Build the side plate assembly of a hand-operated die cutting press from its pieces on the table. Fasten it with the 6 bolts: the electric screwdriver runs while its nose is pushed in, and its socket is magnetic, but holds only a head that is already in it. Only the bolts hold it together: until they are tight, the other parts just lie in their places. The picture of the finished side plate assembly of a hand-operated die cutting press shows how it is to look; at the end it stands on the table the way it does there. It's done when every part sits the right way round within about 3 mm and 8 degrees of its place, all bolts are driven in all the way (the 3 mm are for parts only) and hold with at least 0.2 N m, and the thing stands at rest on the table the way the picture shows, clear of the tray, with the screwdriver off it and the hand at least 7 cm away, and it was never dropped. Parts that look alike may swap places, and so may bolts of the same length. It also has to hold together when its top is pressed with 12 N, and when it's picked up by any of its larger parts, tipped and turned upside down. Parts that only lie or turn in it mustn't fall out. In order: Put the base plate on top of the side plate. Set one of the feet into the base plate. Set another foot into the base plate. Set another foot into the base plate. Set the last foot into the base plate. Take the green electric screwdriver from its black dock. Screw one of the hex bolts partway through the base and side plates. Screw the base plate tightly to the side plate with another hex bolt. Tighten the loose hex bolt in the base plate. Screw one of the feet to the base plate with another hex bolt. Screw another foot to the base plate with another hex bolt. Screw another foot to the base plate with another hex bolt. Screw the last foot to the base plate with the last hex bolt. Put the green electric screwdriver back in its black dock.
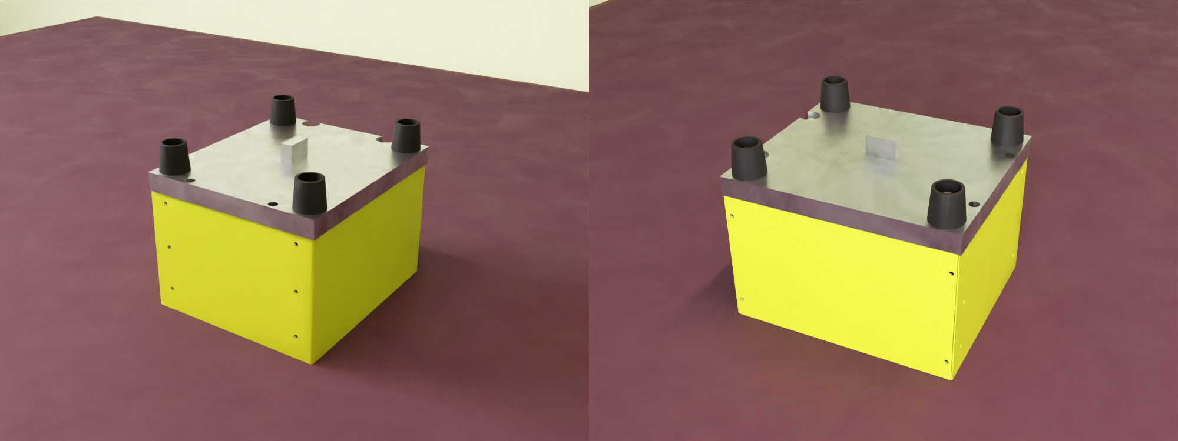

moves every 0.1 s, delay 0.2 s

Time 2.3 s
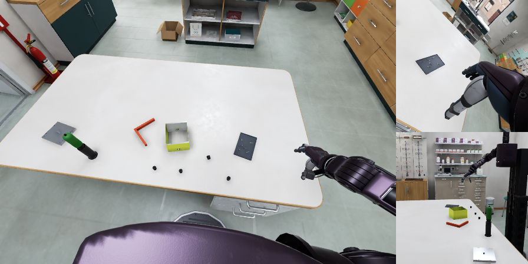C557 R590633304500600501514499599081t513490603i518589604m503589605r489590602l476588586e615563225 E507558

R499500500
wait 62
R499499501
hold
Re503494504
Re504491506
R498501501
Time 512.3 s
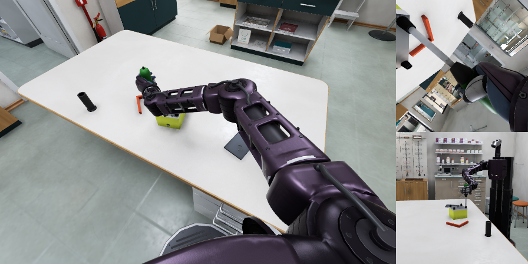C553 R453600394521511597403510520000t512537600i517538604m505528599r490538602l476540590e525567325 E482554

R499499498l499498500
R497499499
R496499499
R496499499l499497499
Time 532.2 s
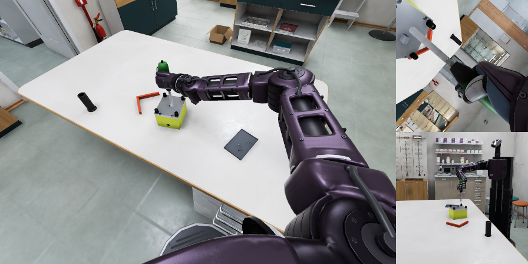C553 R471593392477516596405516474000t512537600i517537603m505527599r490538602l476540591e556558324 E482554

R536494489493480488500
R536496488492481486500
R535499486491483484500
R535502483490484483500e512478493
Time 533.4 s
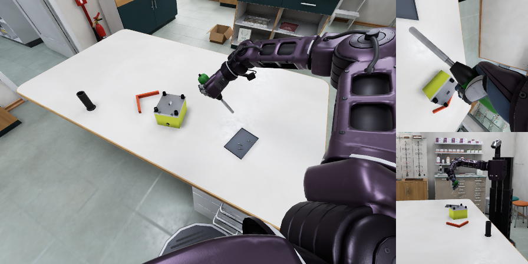C553 R509605373457570557456538419000t512537599i517537603m505527599r490538602l476541590e572539318 E482554

R515541487493497488500
R514542488494498489500i497472479l499497499
R513542489495498490500
R512543488495498491500e491524504
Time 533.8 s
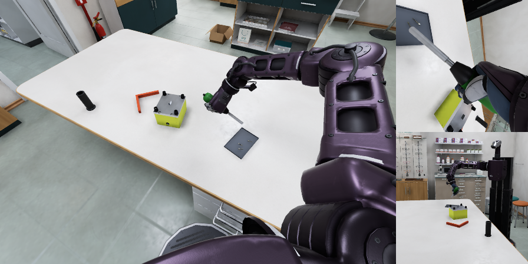C553 R516622368466581548466537413000t512537599i517537603m505527599r490538602l475541591e570545320 E482554

R511539489495499492500
R509534491496499493500
R506526493498499494500
R504521494498499495500
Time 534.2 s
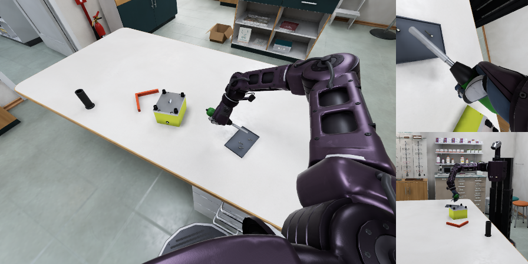C553 R521637364475588541472534410000t512537599i517538604m505527599r490538602l476541591e566552321 E482554

R503514496
R502508497499500498500
hold
R500500498
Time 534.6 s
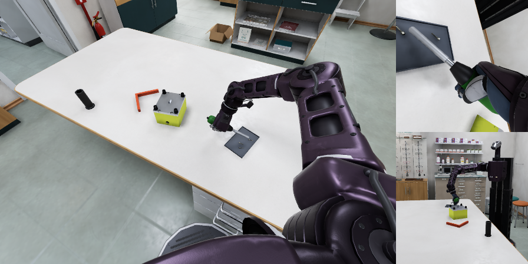C553 R523644362478589539474533409000t512537599i517538604m505527599r490538602l476541591e563556322 E482554

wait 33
R499499499
R499500500
R499501501500501499500e500507499
R499502502
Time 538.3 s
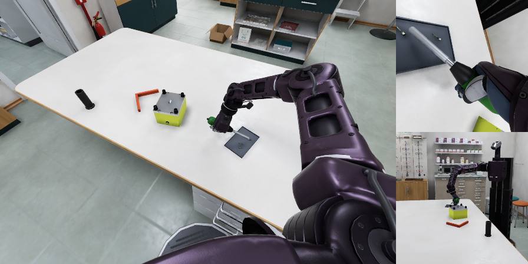C553 R523645363479590539474534409000t512537599i517538604m505527599r490538602l476541591e563556322 E482554

R500502502
R499502502500501500500
R499501503
R499502503501501500500
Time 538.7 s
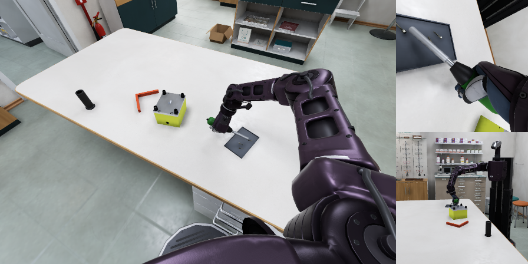C553 R523647364480590539473534410000t512537599i517538603m505527599r490538602l476541591e562560322 E482554

R500503502
R500503501500501499500
R500503500
R501503500
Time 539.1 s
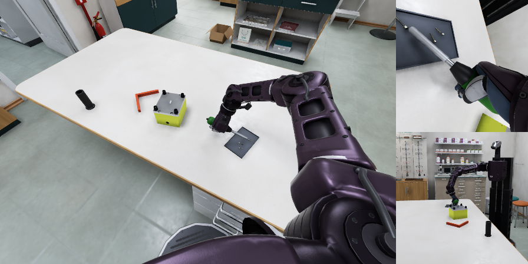C553 R523648365480589540472534410000t512537599i517538603m505527599r490538602l476541591e561561322 E482554

R501503499
R501502499
R501501498
R501500498
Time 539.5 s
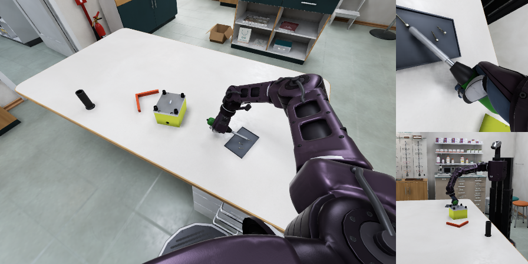C553 R523650366481590540472534410000t512537599i517538603m505527599r490538602l476541591e560563322 E482554

R501499498
hold
hold
R500498499
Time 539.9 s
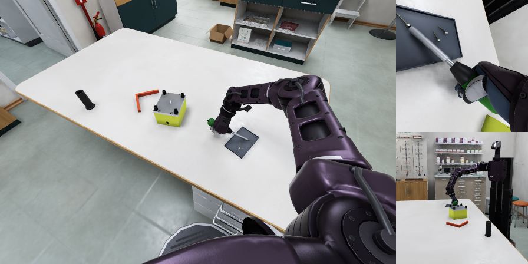C553 R524651366481590540472534410000t512537599i517538603m505527599r490538602l476541591e560563322 E482554

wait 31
R500498498
hold
R502498498
R504498498500500501500
R506499497
R507499496
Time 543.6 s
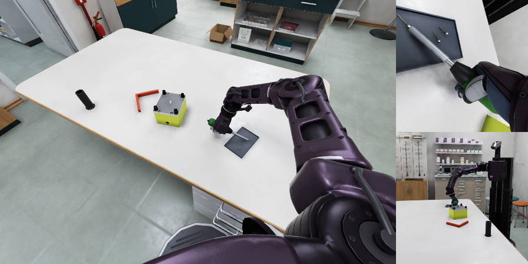C553 R525651365481590540472534410000t512537599i517538603m505527599r490538602l476541591e561563322 E482554

R506499494500498500500
R504498492500495500500
R502499489500492500500
R500499488500491500500
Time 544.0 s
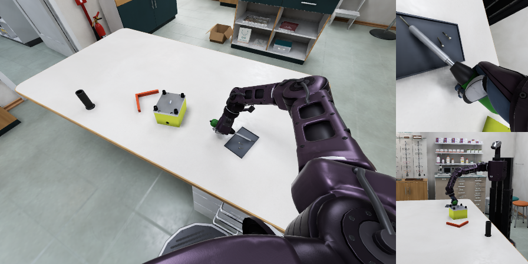C553 R527651364480590539473534410000t512537599i517538603m505527599r490538602l476541591e563563321 E482554

R500499486500490500500
R500499486500489500500
R500499486500489500500
R500498486500489500500e508501497
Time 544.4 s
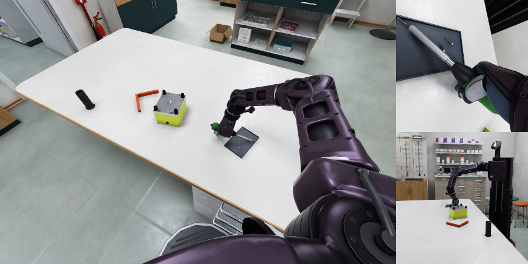C553 R528651359475590537485534407000t512537599i517538603m505527599r490538602l476541591e565562321 E482554

R500498486500489500500
R501498487500489500500
R502498487500489500500
R503498487500489500500
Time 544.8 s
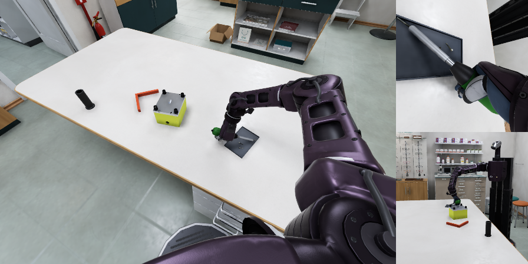C553 R528651354470590532500534406000t512537599i517538603m505527599r490538602l476541591e568561320 E482554

R504499486500490500500
R505498486499490500500
R505498487499489500500
R505498487500489500500
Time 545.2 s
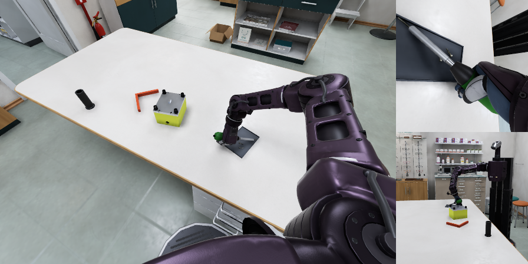C553 R529651349465589528514534407000t512537599i517538603m505527599r490538602l476541591e570560319 E482554

R505499487500490500500
R505498488500491500500l499497499
R505498490500491500500e508503495
R505498490500491500500
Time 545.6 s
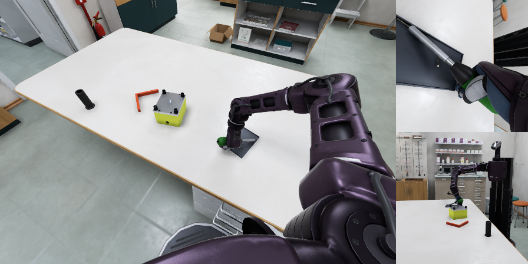C553 R531650344461590522527534410000t512537599i517538603m505527599r490538602l476541591e573559318 E482554

R506499490500491500500
R505498491500492500500
R505498493500493500500
R505499494500494500500
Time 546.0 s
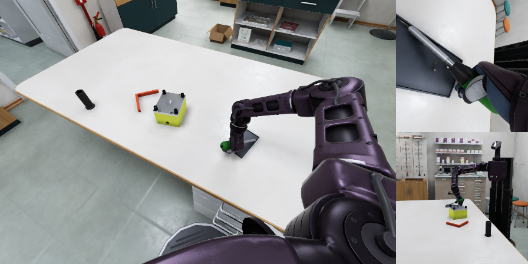C553 R533651340458589517539534414000t512537599i517537603m505527599r490538602l476541590e575560316 E482554

R505499495500495499500
R504499495500496499500
R503499496500497500500
R503499496499497500500
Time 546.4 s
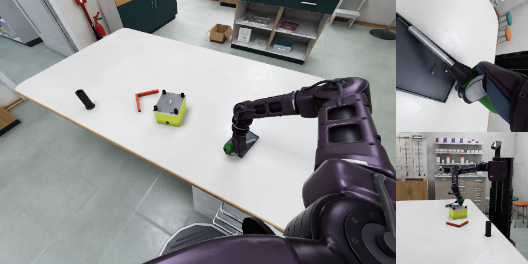C553 R535651338458590514546534418000t512537599i517537603m505527599r490538602l476541590e577559315 E482554

R503499496499497500500
R502499496500497500500
R502499497
R501498498500499500500
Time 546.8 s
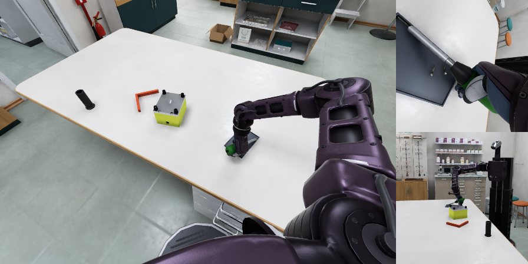C553 R536651337457590511550534420000t512537599i517537603m505527599r490538602l476541590e577559315 E482554

hold
hold
hold
hold
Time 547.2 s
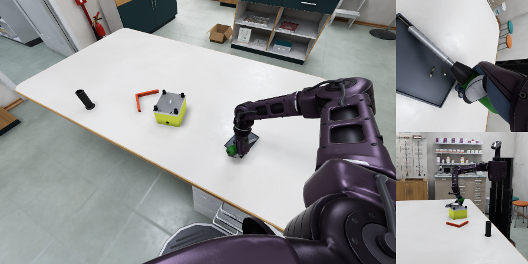C553 R537651337457589510551534421000t512537599i517537603m505527599r490538602l476541590e577559315 E482554

R500499498
hold
hold
hold
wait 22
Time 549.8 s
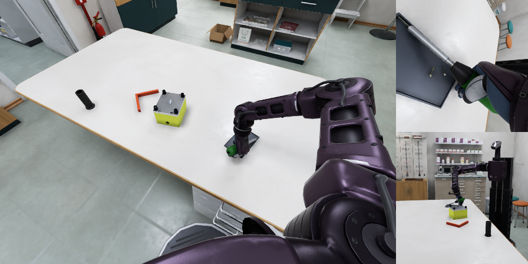C553 R537651336457590510552534421000t512537599i517537603m505527599r490538602l476541590e577559315 E482554

hold
R499498499
hold
R500499499
hold
R501498500
R501498500
hold
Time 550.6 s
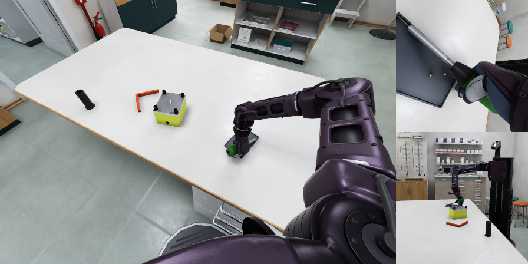C553 R537651337457589510551534421000t512537599i517537603m505527599r490538602l476541590e577559315 E482554

R500499499
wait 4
Rl500497499
hold
hold
hold
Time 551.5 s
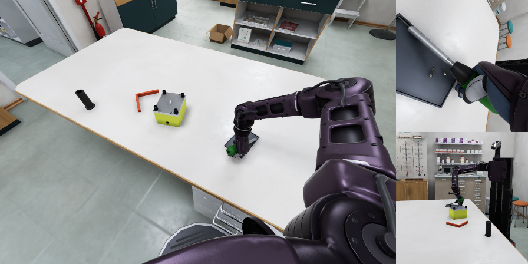C553 R537651337457590510551534421000t512537599i517537603m505527599r490538602l476541590e577559315 E482554

hold
R501499499501501501500
R501499500503502502500
R501499501506504504500
R500498502509506507500
R499498502511507508500
R499497502512507509500
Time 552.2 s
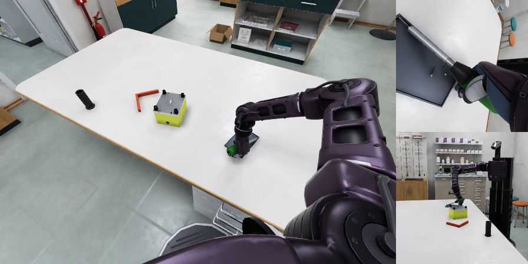C553 R537651338454587517548540422000t512537599i517537603m505527599r490538602l476541590e581559313 E482554

R499497502512507510500
R499497502512508510500
R499497503512508510500
R499497503512508510500
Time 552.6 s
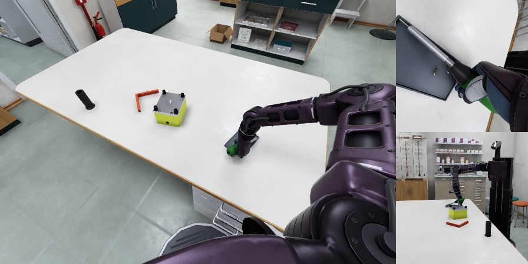C553 R536650340446577535535558426000t512537599i517537603m505527599r490538602l476541590e588558307 E482554

R499497502512508510500
R499497502512508510500
R499496502512508510500
R500496502512508510500
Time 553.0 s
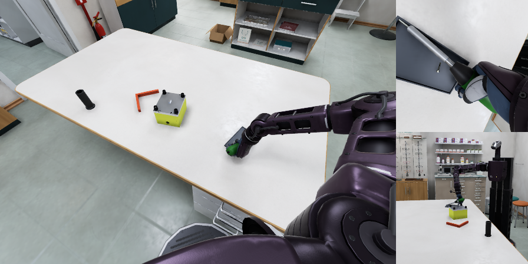C553 R535648342442562553520574435000t512537599i517537603m505527599r490538602l476541590e593559302 E482554

R500495502512508510500
R501496501512507510500
R500497501510506509500
R500498500507505507500
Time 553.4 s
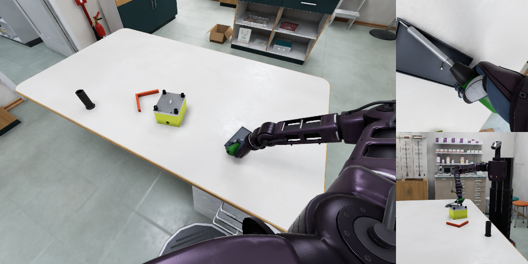C553 R535646344442544568505585448000t512537599i517537603m505527599r490538602l475541590e597561297 E482554

R500499499502502503500
R500501498497499499500
R500503498492496496500
R501504497488495493500e492492512
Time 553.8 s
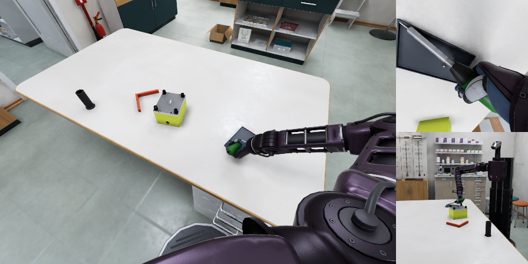C553 R535645344442535574497589455000t512537599i517537603m505527599r490538602l475541590e598562295 E482554

R501504496487494492500
R500504495486493492500
R500503496486493492500
R501503496486493492500
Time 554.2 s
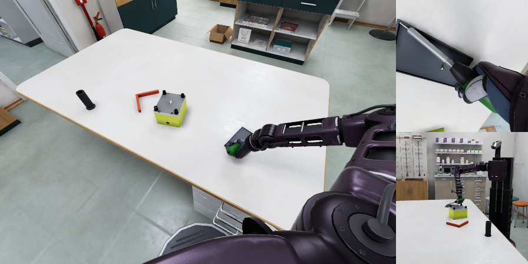C553 R536648343441551563510582443000t512537599i517537603m505527599r490538602l475541590e595561299 E482554

R501503496486493492500
R501502496486493492500
R501502496486494491500
R502502496487494491500
